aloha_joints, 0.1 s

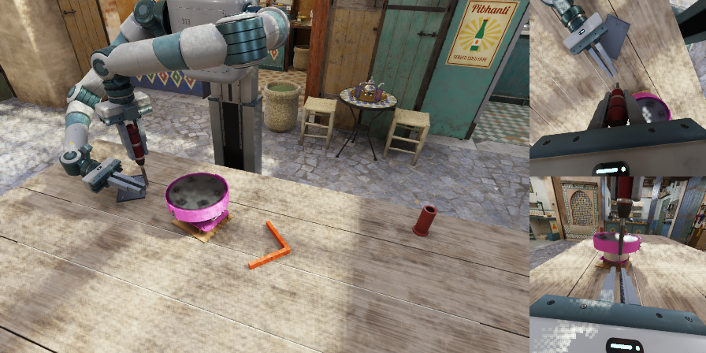R joints 33 40 -60 85 -42 52 -96, 537 -58 80, -2 98 -18, 100 1 -9, 11. L joints 97 13 -103 102 -85 78 -26, 542 -20 232, -1 1 -100, -91 40 2, 30. Torso joints 763. Base. Camera 1125 577 698, -76 -26 -59, -33 94 2
[1.691, 0.234, -1.793, 1.781, -1.489, 1.359, -0.462, 0.23, 0.576, 0.693, -1.046, 1.476, -0.736, 0.899, -1.669, 0.08, 0.763, 0.000, 0.000, 0.000]

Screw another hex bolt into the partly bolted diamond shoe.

[1.750, 0.301, -1.782, 1.839, -1.437, 1.375, -0.220, 0.15, 0.730, 0.807, -1.234, 1.601, -0.873, 0.832, -1.278, 0.08, 0.763, 0.000, 0.000, 0.000]
